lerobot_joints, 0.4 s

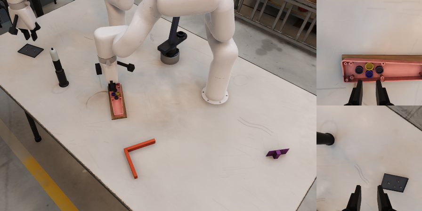R joints -3 -2 -12 126 -1 57 -45, 488 -450 192, 0 0 -100, 50 -86 0, 29. L joints 39 14 9 126 -3 40 -167, 384 -17 80, 0 1 -100, 59 81 0, 23. Camera 933 750 1001, -49 -43 -76, -67 74 1
{"right_j1.pos": -3.2, "right_j2.pos": -2.4, "right_j3.pos": -12.3, "right_j4.pos": 125.8, "right_j5.pos": -0.5, "right_j6.pos": 56.5, "right_j7.pos": -45.4, "right_grip.pos": 32, "left_j1.pos": 38.6, "left_j2.pos": 14.0, "left_j3.pos": 8.5, "left_j4.pos": 126.2, "left_j5.pos": -3.4, "left_j6.pos": 40.3, "left_j7.pos": -166.6, "left_grip.pos": 26}

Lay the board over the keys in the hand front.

{"right_j1.pos": -3.2, "right_j2.pos": -2.4, "right_j3.pos": -12.3, "right_j4.pos": 125.8, "right_j5.pos": -0.6, "right_j6.pos": 56.5, "right_j7.pos": -45.4, "right_grip.pos": 32, "left_j1.pos": 38.5, "left_j2.pos": 13.2, "left_j3.pos": 8.5, "left_j4.pos": 126.7, "left_j5.pos": -3.2, "left_j6.pos": 40.2, "left_j7.pos": -166.1, "left_grip.pos": 34}
